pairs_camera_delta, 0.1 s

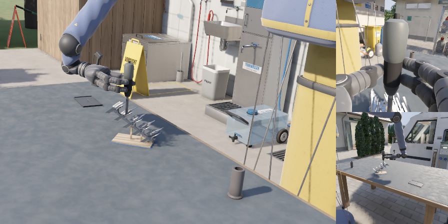R -155 -106 1607, 88 31 -37, -45 25 -86, 25, tips 0 -23 176, 15 24 178, -15 24 177. Base. Camera 657, 8 -94 -32

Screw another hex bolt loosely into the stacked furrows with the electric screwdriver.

position x=+0 y=+1 z=+1 rotation rx=+0.1 ry=+0.0 rz=+0.1 grip=-15 thumb thumb_x=+0 thumb_y=+20 thumb_z=-8 index index_x=+0 index_y=-17 index_z=-6 middle middle_x=+0 middle_y=-15 middle_z=-5 | base forward=+0 left=+0 turn_left=+0.0
